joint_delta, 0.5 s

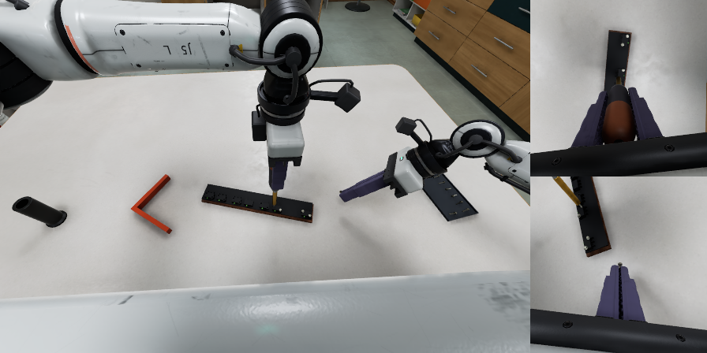R joints 24 71 -36 115 -82 66 -19, 380 -228 61, 5 57 -82, 75 -57 -34, 2. L joints 98 7 -91 97 -82 88 0, 378 -41 168, 0 0 -100, -100 0 0, 32. Torso joints 325. Base. Camera 141 -4 522, 56 -3 -83, -5 -100 0

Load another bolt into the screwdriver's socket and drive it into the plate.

R490400467512468432173498 L500500500500500500500490 B500500500
